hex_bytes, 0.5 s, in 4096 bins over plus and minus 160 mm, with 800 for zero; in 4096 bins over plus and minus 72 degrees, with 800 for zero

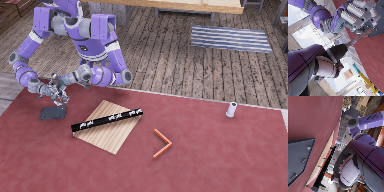R -476 1001 954, 53 25 -81, 84 0 55, 0, tips 18 39 107, 19 51 108, 7 45 65, -10 42 57. L -508 867 901, -51 18 -84, 84 -13 -53, 0, tips 36 -66 101, 19 -36 71, 5 -35 70, -9 -31 66. Base. Camera 1082, 0 70 72, 100 1 0

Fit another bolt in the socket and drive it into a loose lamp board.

800800800800800800FFF8008008008008008008008008008008008008167DF81A800800800FFF8017FA81280080080080B7FF7F4800800800800800800
